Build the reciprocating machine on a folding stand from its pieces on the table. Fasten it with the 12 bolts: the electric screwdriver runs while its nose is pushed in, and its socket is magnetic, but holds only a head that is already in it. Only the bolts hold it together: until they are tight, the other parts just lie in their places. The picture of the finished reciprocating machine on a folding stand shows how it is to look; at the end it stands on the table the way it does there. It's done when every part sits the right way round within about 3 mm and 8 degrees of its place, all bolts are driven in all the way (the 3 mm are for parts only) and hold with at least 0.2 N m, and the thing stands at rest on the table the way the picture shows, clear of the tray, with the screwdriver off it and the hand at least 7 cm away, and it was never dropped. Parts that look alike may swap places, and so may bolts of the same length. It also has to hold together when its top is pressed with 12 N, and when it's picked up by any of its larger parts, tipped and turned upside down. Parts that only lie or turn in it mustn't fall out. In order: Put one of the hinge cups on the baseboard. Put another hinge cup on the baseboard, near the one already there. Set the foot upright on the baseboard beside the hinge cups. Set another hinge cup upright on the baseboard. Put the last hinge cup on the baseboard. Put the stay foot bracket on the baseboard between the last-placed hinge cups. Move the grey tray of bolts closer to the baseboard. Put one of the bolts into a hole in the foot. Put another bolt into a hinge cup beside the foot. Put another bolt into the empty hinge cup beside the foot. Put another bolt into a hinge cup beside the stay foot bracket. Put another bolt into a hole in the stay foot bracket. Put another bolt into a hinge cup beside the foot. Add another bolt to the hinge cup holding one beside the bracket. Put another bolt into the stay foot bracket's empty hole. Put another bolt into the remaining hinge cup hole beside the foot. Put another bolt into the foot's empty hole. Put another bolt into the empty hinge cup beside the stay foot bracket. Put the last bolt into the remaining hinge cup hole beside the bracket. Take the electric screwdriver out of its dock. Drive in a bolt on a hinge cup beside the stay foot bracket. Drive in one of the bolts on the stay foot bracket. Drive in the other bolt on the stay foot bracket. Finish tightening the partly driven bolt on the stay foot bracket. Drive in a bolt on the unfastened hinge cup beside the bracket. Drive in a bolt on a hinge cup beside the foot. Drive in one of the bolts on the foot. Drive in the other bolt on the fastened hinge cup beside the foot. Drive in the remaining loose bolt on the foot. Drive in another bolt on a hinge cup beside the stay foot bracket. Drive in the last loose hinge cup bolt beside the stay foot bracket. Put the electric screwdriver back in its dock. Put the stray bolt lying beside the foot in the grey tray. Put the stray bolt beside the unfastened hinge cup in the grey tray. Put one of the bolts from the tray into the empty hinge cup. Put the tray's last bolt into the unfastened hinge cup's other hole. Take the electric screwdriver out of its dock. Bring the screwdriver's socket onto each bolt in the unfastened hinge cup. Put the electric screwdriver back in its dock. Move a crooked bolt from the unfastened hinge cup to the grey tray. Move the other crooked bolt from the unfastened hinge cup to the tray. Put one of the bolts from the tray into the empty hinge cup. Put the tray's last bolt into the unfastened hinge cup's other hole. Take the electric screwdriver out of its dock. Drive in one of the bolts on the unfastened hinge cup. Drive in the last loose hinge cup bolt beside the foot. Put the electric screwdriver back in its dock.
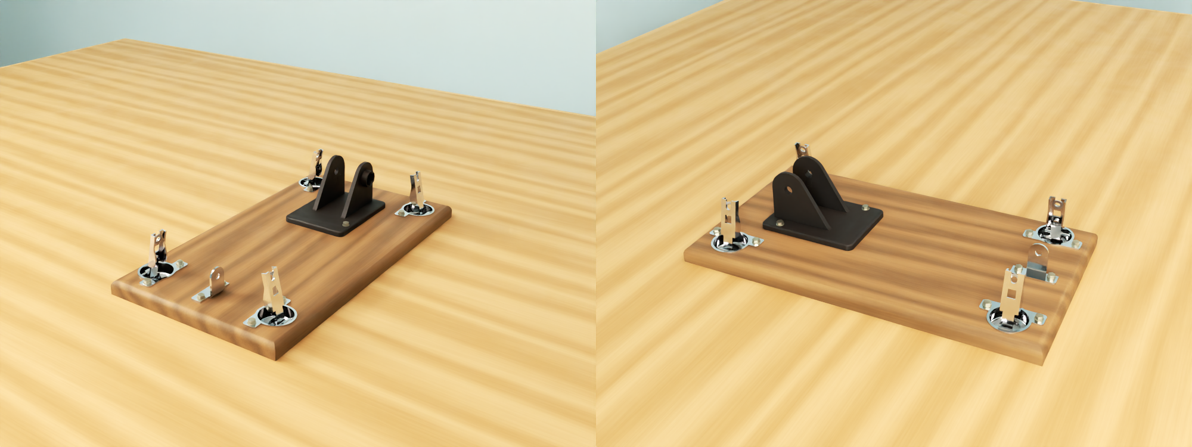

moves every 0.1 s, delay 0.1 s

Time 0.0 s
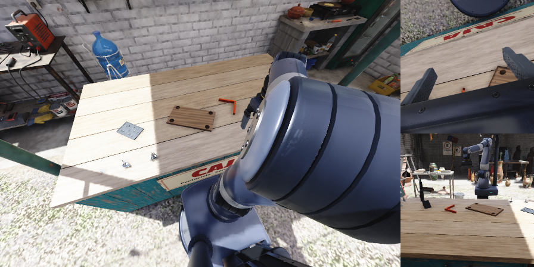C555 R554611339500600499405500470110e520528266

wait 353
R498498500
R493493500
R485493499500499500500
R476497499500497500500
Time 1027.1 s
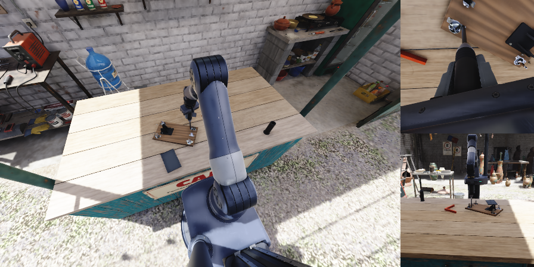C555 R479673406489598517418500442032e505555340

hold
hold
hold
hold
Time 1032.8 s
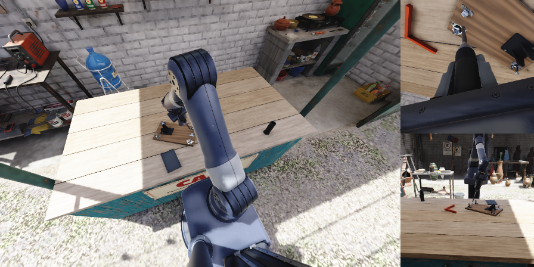C556 R476664385510594533422528444032e500546318

R520491479492500511500
R518495482494500509500
R514498485495500508500
R511502488496500506500
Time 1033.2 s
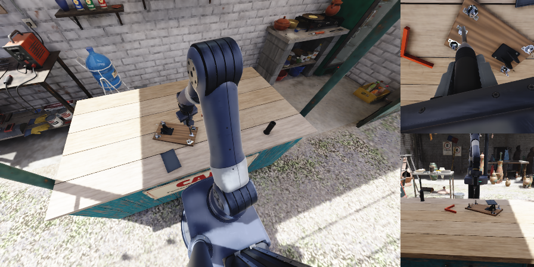C555 R481658382494598521419507442032e507537318

R507505491
R504506493499500501500
hold
hold
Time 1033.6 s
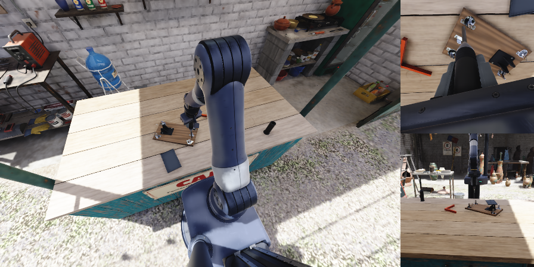C555 R484660377488598517418500442032e510536318

hold
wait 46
R500501499
R500505500
R500508500
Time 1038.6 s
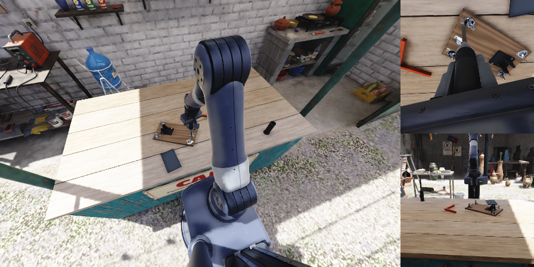C555 R484661377488598517418500442032e510537319

R500510499
R500510499
R501509499
R501508499
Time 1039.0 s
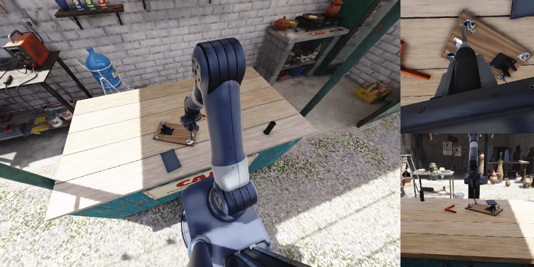C555 R483665377488598517418500442032e509539322

R501506500
R500504500
R501503499
R501502499
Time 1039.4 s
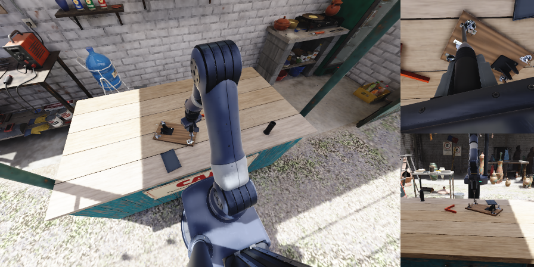C555 R483669378488598517418500442032e508541324

R501501499
R500501500
R500501500
R501501500
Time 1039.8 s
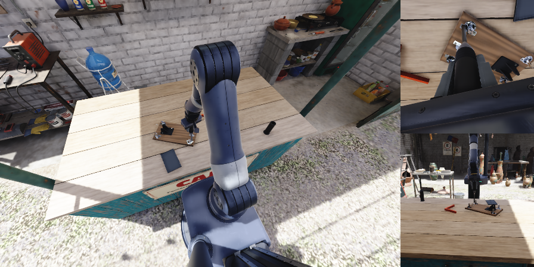C555 R483670377488598517418500442032e507541325

R501500499
R501502499
R501503499
R501504499
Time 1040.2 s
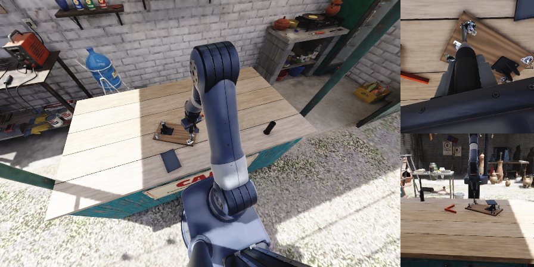C555 R483671378488598517418500442032e507542325

R501504499
hold
R501504498
R501504497
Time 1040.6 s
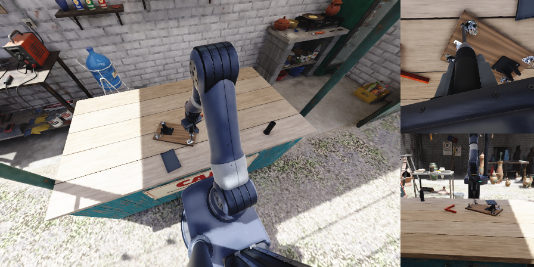C555 R483671378488598518418501442032e507542326

R501503497
hold
R500503499
hold
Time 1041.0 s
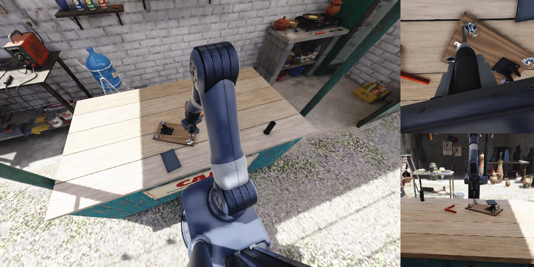C555 R484671378488598517418500442032e507542326

R501502499
hold
hold
hold
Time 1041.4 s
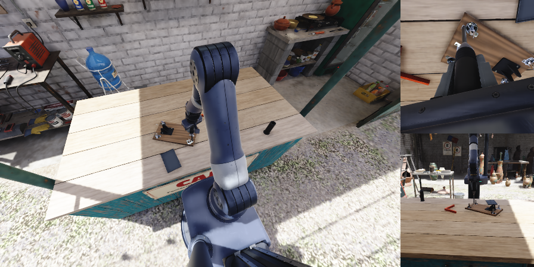C555 R484672378489598517418501442032e507542326

hold
hold
hold
hold
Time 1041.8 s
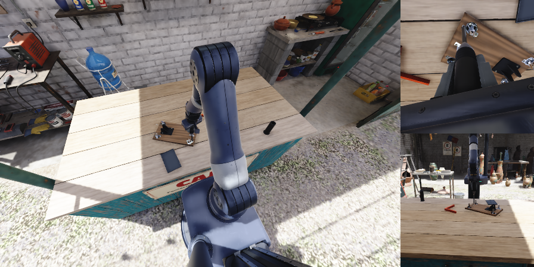C555 R484672378489598517418501442032e507542326

hold
R500503499
hold
R500504500
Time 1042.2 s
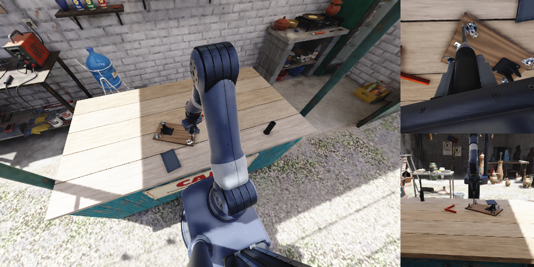C555 R484672378489598517418501442032e507542326

hold
hold
R501504499
hold
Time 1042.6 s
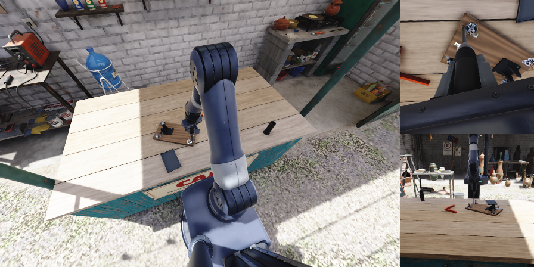C555 R484672378489598517418500442032e507543327

hold
R500503500
hold
hold
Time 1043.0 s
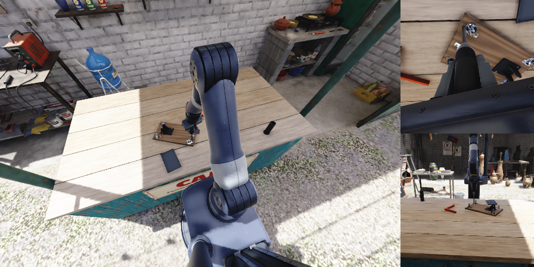C555 R484672378488598517418500442032e507543327

R500503499
hold
hold
hold
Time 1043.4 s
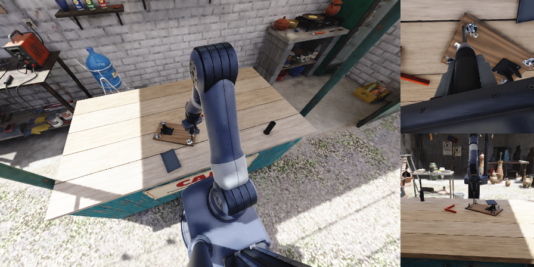C555 R484672378489598517418501442032e507543327

hold
hold
R500504499
hold
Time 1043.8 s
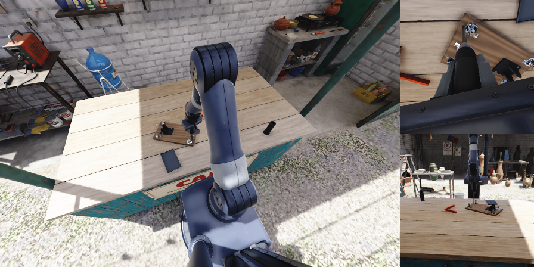C555 R484673378489598517418501442032e507543327

hold
hold
hold
hold
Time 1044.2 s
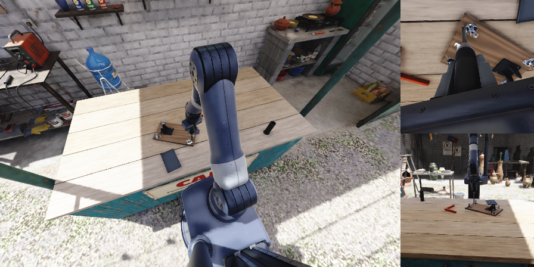C555 R484673378489598517418501442032e507543327

hold
R500503500
hold
hold
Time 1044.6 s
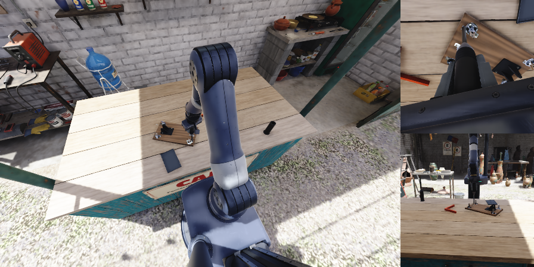C555 R484673378489598517418501442032e507543327

hold
hold
R500503499
hold
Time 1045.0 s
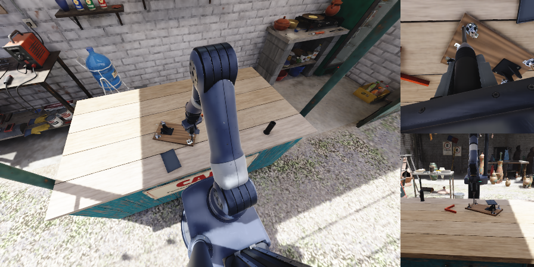C555 R484673378489598517418501442032e507543327

hold
R500504500
hold
hold
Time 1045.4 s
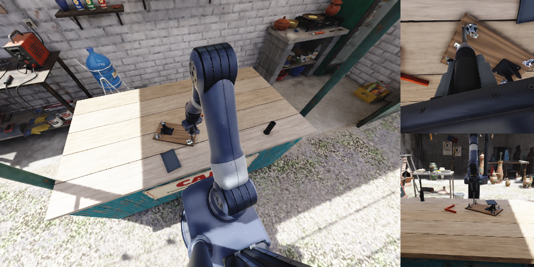C555 R484673378489598517419501441032e507543327

R501503499
hold
hold
hold
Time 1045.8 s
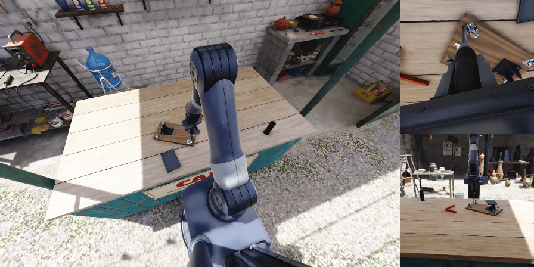C555 R484673378488598517418500442032e507543327

hold
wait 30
R501501500499500501500
R502498501498500502500
R506499503497501505500
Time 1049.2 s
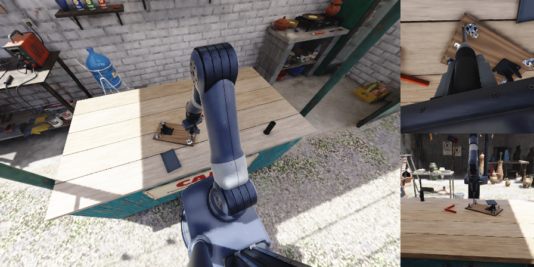C555 R484673378488598516418499442032e507543327

R509501504495501507500
R512502506494500509500
R513503507493500511500
R514504508492500511500
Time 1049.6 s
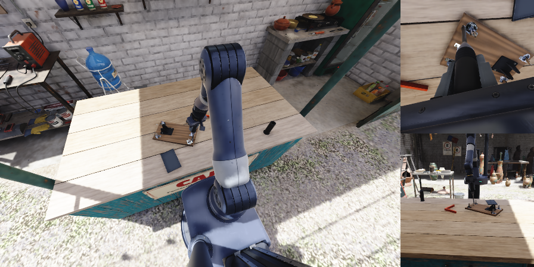C555 R488672380476597509419485443032e512544330

R513505508492500511500
R511505507493501510500
R510504506494501509500
R507503504496500506500
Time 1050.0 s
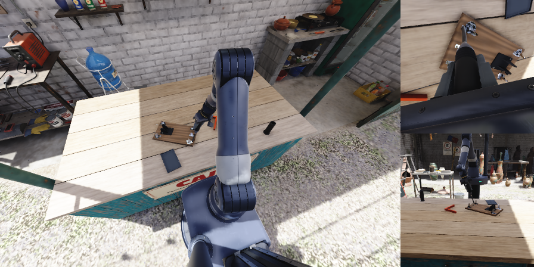C555 R494674384460592498423466446032e521549338

R505502502497500505500
R503501501
R502499500
R501496500
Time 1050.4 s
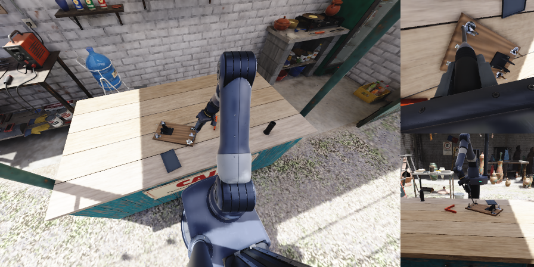C555 R496675385455589494425459447032e524552341

R502494500
R502492500501500499500
R502490500
R506486501
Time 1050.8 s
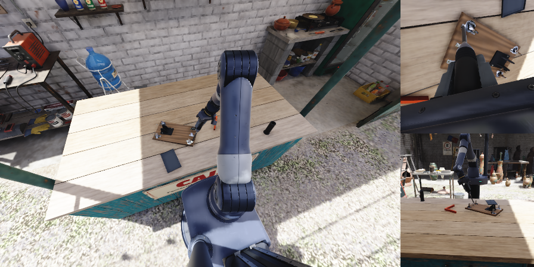C555 R496673386456590495425460447032e524551340

R513482501
R523481502500502499500
R533480503500504498500
R542480504500506498500
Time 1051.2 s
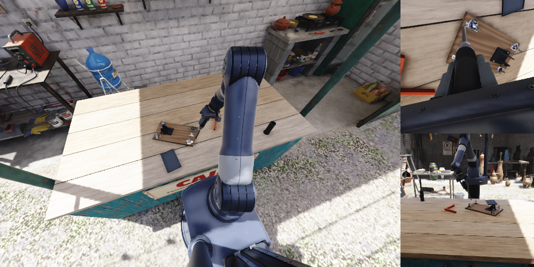C555 R504665387457590496423461449032e527547336

R547481504500508497500
R549483503500510496500
R550484503500512496500
R550485504500512496500
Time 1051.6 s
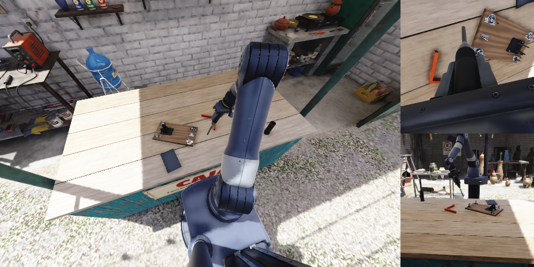C555 R524658389461592502415465460032e536543330

R551486505500513495500
R551487505500513495500
R550487504500513495500
R552487504500514495500
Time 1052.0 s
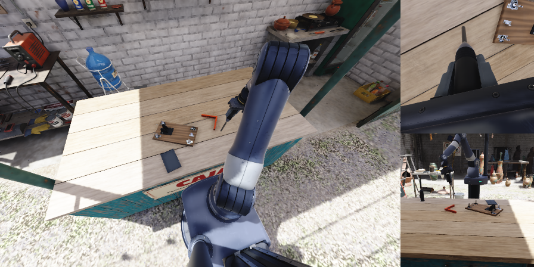C555 R546652391469595508407471477032e544541326

R552487504500515494500
R552488505500515494500
R551488506500515495500
R552489506500515495500
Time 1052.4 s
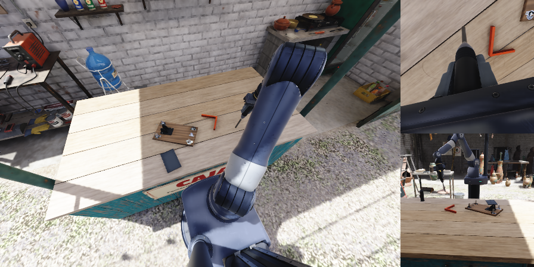C555 R569647394479597514402479498032e550541323

R553490505500515494500
R553491505500516494500
R552491506500516494500
R552491507500516494500
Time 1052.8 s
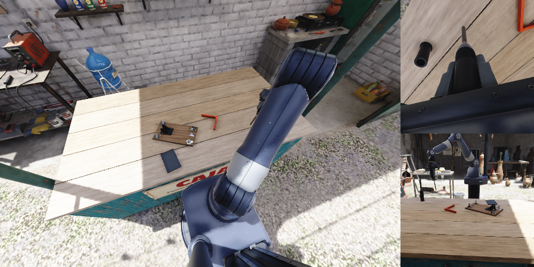C555 R592643397490598517403487522032e557544323

R553492507500517494500
R549494507501515494500
R544495506501514494500
R537496505500512495500
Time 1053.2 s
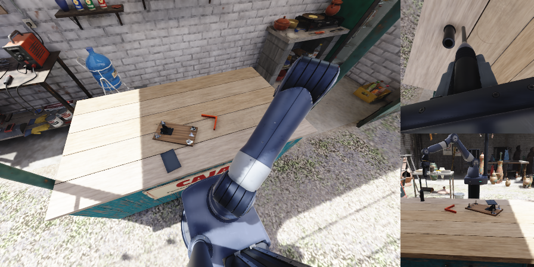C555 R614641400503598518410495544032e565550326

R530497504500510496500
R521499504500507497500
R513501502500505498500
R506501500
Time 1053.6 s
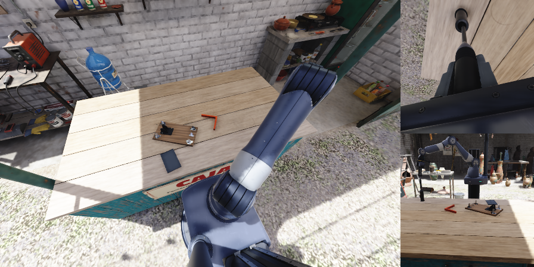C555 R626641402511598517417499556032e570556329

R502499499
hold
hold
hold
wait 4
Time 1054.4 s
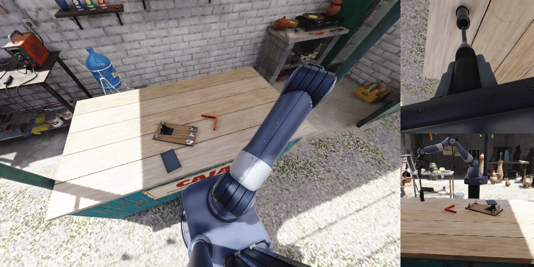C555 R628641402511598517418500557032e571557329

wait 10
R499502499
R499507499
R498512499
R498515499
R499517499
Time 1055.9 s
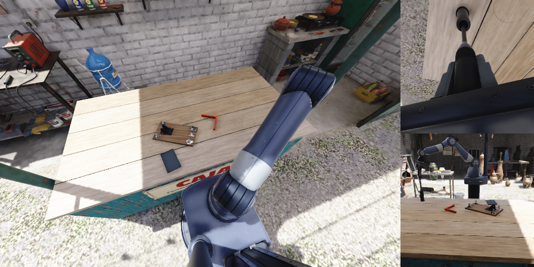C555 R628644402511598517418500557032e571558330

R500519499
R499522499
R499522499
R499522499
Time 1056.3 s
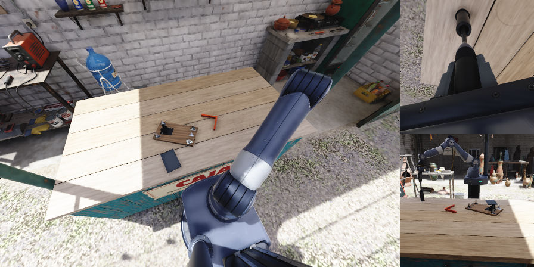C555 R627654402511598517418500557032e573561332

R500522499
R500520499
R499519499
R499515499
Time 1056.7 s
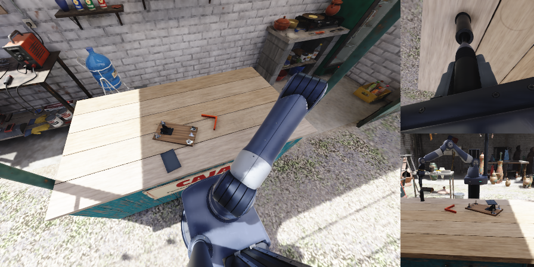C555 R628664402511598517418500557032e575565334

R499513499
R499509499
R499507498
R499505499
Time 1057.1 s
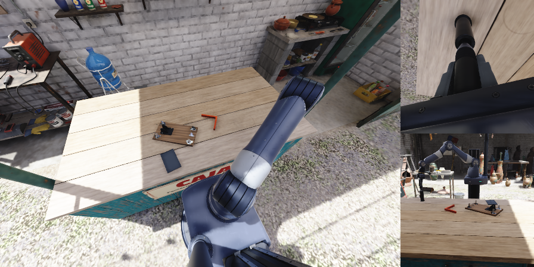C555 R627671402511598517418500557032e576569336

R500504499
R499503499
R499502499
R499503499
